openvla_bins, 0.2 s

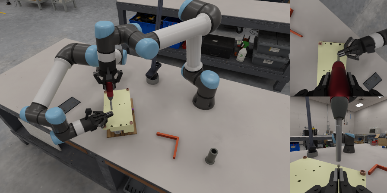R -202 101 1002, 84 -36 41, 54 56 -63, 2. L -175 -55 881, -6 75 65, -97 10 -20, 34. Camera 911, -2 -72 -69

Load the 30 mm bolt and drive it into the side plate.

128 128 128 128 128 128 0 127 130 131 127 127 129 71
